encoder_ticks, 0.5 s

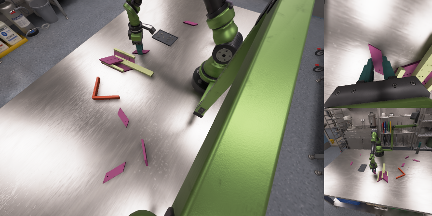R joints -4 37 -4 101 -9 48 -45, 438 3 775, 0 0 -100, -49 87 0, 27. Camera 11 450 1282, 21 -34 -92, -85 -52 0
2008,2473,2000,3197,1947,2600,1540,27

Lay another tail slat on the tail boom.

2015,2428,2025,3167,1897,2687,1438,19
